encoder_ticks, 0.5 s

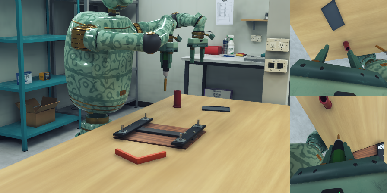R joints 97 -7 -75 98 139 -134 74, 349 97 246, 0 0 -100, 99 -17 0, 30. L joints 132 64 -113 116 139 -108 -121, 440 308 259, 0 0 -100, -42 -91 0, 60. Torso joints 272. Base. Camera 1164 -1796 502, -43 88 -20, 90 44 2
3150,1968,1191,3164,3626,524,2891,30,3545,2774,761,3369,3627,818,669,60,272,0,0,2048

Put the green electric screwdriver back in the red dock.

3152,1969,1191,3163,3628,524,2892,0,3545,2774,761,3369,3627,819,669,60,272,0,93,2049
